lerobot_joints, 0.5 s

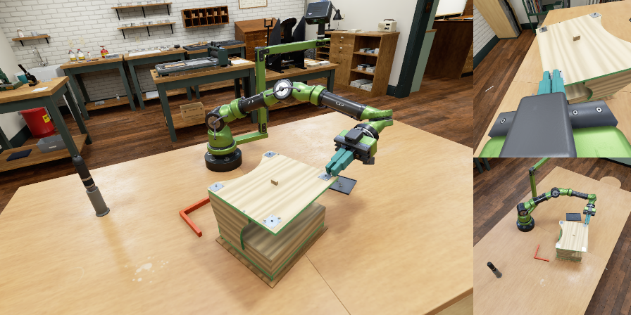R joints -50 63 -34 46 -76 116 66, 525 157 978, 25 -90 -36, -96 -27 0, 6. Camera 957 -238 1350, -83 26 -50, 35 93 -9
{"j1.pos": -49.6, "j2.pos": 62.7, "j3.pos": -33.8, "j4.pos": 45.8, "j5.pos": -75.9, "j6.pos": 115.9, "j7.pos": 66.0, "grip.pos": 6}

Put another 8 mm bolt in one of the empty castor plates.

{"j1.pos": -49.5, "j2.pos": 62.8, "j3.pos": -33.7, "j4.pos": 46.0, "j5.pos": -75.8, "j6.pos": 115.6, "j7.pos": 66.3, "grip.pos": 0}
